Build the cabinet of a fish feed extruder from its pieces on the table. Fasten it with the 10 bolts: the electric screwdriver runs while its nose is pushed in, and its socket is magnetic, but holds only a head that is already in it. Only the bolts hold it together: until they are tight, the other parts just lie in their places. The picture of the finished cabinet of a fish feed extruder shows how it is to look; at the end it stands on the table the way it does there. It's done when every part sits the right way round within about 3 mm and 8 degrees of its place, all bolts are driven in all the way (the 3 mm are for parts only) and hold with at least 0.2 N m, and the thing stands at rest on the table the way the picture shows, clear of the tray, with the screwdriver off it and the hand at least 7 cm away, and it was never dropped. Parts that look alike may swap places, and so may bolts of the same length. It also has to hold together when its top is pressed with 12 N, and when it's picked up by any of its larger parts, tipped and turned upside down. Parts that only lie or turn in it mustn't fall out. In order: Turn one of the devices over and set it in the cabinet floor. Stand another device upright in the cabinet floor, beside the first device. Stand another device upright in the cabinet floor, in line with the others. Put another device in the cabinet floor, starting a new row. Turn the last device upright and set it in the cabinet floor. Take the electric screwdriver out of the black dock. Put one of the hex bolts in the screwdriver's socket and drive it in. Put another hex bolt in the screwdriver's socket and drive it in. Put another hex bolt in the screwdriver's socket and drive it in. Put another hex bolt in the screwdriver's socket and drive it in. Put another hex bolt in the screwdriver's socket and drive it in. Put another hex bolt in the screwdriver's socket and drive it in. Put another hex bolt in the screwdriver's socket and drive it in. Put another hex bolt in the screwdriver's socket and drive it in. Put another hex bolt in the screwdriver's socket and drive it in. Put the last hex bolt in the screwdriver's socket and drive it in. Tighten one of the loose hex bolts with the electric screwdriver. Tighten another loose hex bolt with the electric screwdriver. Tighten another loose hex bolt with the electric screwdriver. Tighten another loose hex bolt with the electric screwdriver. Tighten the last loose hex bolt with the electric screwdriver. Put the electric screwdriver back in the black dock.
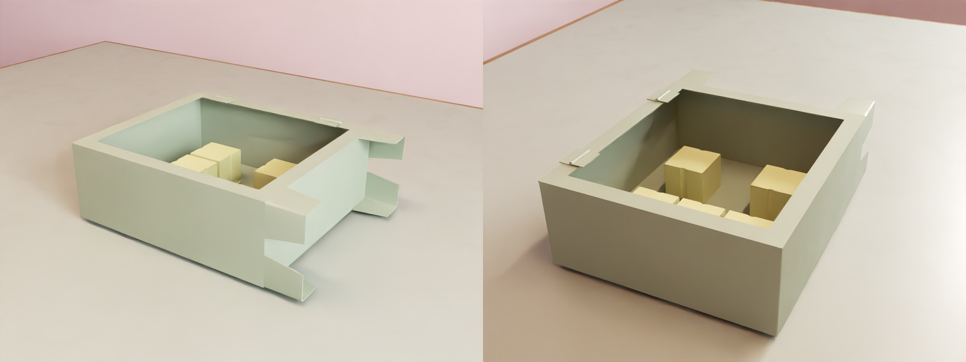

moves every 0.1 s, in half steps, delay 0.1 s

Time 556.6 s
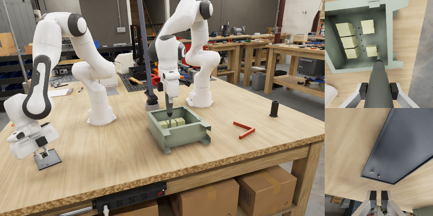C522 R363635454532594485544500590008e387498522 L507590491500600500521500402037e551489591

R515524496500490500500 L500536503
R515528496 L501536504e482508491
R513526497500498500500 L501532504
R507520496 L498526504
R503512497 L497516503
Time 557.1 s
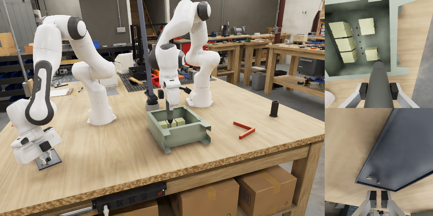C522 R366641453532594487540499592008e387501517 L507599492500600500521500402037e547491589

R499508498 L501510502
R500506500 L501506502
L498504501
R500502500 L494500500
R500504500 L497498497
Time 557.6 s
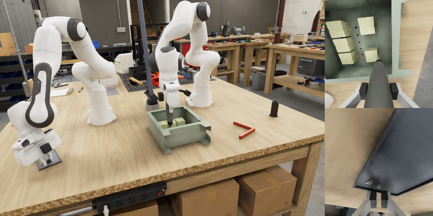C522 R366643453532594487540500592008e387502516 L506602492500600499522500402037e546492588

R502504499 L500498494
R502504499 L505500496
L503500500
L500498503
R498500501
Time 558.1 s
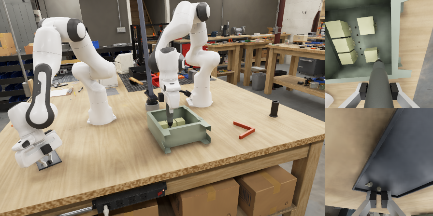C522 R366644453532594487540499592008e387503515 L507602491499600500521500402037e546492587

L500500500
R498500501500500500492
R500500500 L500502500
hold
L501500502
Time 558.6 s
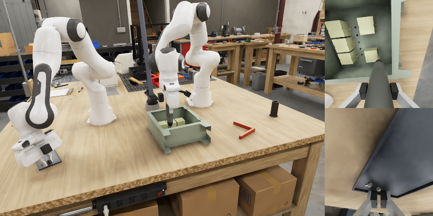C522 R366644453532594487540500592003e386503515 L507603492499600500521500402037e546492587

hold
hold
hold
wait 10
R500496500 L500500500
R500490500 L500502500
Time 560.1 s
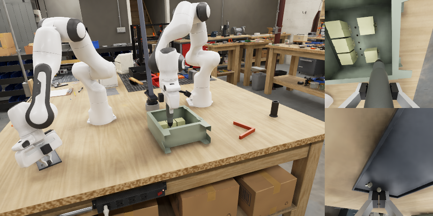C522 R366644453532594487540499592002e386503515 L507603492499600500521500402037e546492587

R500478500 L500506500
R503462497498496501500 L500508500
R512452492494484502500 L500510500
R529458488490464506500
R542474485485446510500 L501508502
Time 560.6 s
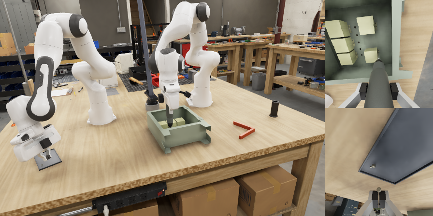C522 R368635452532594486532503595002e388499520 L507603492499600500521500402037e546493587

R548486480483436511500
R550492476482436510500 L501508502
R553494476482436510500
R554492480481436511500 L501510502
R555492487481434511500 L500510500
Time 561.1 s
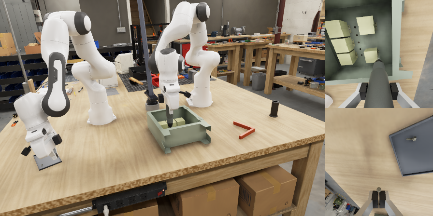C522 R381632447530595489473519594002e391497522 L507604492499600500521500402037e546493587

R554494493482434510500
R559496495484434509500
R560494496484436509500
R560494499482436510500
R560494499482434510500
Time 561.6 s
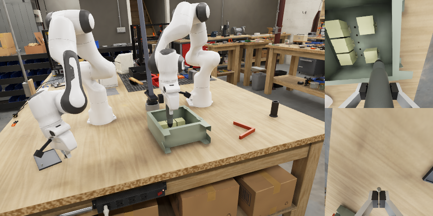C522 R396630445527596491422527557002e395496523 L506604492500600500521500402037e545493586

R560494499485434510500
R561492501487434509500
R559492505485434507500
R559490508485432507500
R557492509485432507500
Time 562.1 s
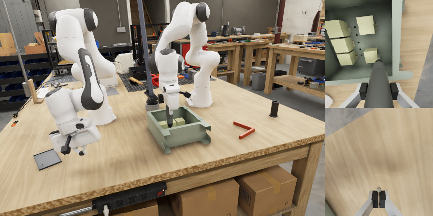C522 R412628445524597493403524496002e398495525 L506604492500600500521500402037e545493586

R557492509485434507500
R554496514485434507500 L502504499
R551494520487434506500 L500500500
R549496529487432506500 L500500500
R548494535487434506500 L500500500
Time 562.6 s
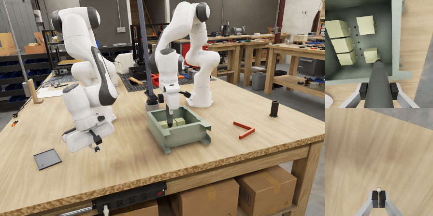C522 R426627449521598494424513436002e401493527 L506604491500600500521500402037e545493586

R548496538490436506500
R544496536491442505500
R534496531493452504500 L500500500
R525496523494464502500
R516496513496476501500
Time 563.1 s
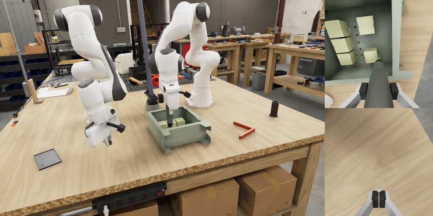C522 R437626459519598495467502406002e403491531 L506604492500600500521500402037e545493586

R509498508498486501500
hold
hold
R500500500500500500500
hold
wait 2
